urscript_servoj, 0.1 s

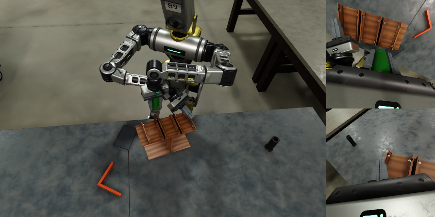R joints 81 13 -95 114 -143 41 51, 361 185 980, 28 81 -52, 94 -33 0, 0. L joints 113 15 -93 83 -72 97 110, 448 27 1093, 4 3 -100, 67 -75 0, 33. Torso joints 400. Base. Camera 1042 269 1880, -59 -20 -78, -36 93 3
servoj([1.4089, 0.2219, -1.6531, 1.9817, -2.4934, 0.7099, 0.8938]) # right
rq_move(255) # right
servoj([1.9649, 0.2641, -1.6187, 1.4569, -1.2481, 1.6873, 1.9252]) # left
rq_move(179) # left
set_torso([0.400])
set_base([0.000, 0.000, 0.0000])

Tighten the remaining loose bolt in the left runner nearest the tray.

servoj([1.4095, 0.2172, -1.6631, 1.9729, -2.4809, 0.7141, 0.8906]) # right
rq_move(243) # right
servoj([1.9602, 0.2658, -1.6207, 1.4612, -1.2514, 1.6822, 1.9268]) # left
rq_move(255) # left
set_base([0.000, 0.000, 0.0002])
